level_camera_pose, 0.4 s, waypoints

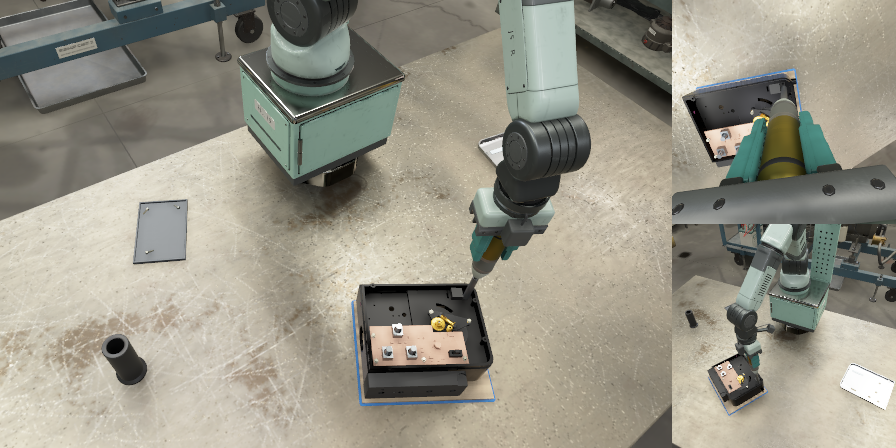R 283 613 429, 5 100 3, 100 -5 6, 33. Camera 829, 6 80 60, 100 -8 0
R571653357505600503600495506033

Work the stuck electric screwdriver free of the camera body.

R571653357505600504600495506000
